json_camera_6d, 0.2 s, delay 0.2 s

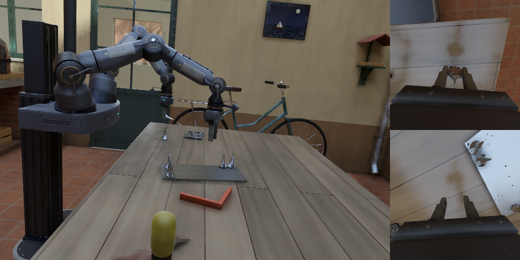R 75 32 1256, -9 97 23, -36 19 -91, 39. L -181 -82 1737, -10 97 23, 18 -22 96, 32. Base. Camera 415, 9 -97 -23
{"right": {"position": [0.075, 0.032, 1.256], "rotation": [0.930, 0.161, -0.331, -0.358, 0.186, -0.915], "gripper": 0.039}, "left": {"position": [-0.181, -0.082, 1.737], "rotation": [-0.979, -0.136, 0.151, 0.178, -0.215, 0.960], "gripper": 0.032}, "base": [0.000, 0.000, 0.000]}

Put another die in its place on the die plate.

{"right": {"position": [0.032, -0.022, 1.259], "rotation": [0.967, 0.183, -0.176, -0.227, 0.311, -0.923], "gripper": 0.044}, "left": {"position": [-0.170, -0.084, 1.673], "rotation": [-0.954, -0.085, 0.288, 0.294, -0.078, 0.952], "gripper": 0.000}, "base": [0.000, 0.000, 0.000]}
